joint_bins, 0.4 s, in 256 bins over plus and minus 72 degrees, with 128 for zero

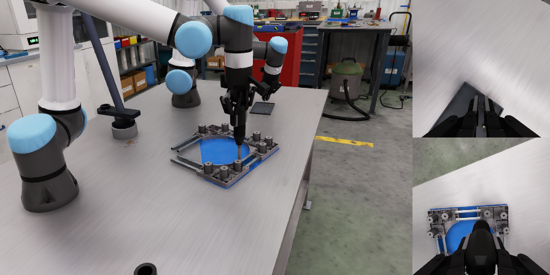R joints 21 11 102 114 89 41, 519 -99 945, 0 1 -100, -34 -94 -1, 34. L joints -21 10 130 133 112 109, 447 520 806, -23 30 -93, 78 63 1, 8. Camera 791 -895 1283, -39 81 -43, 91 41 -4

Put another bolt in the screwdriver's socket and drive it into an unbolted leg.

128 128 128 128 128 128 73 127 130 124 122 126 141 27
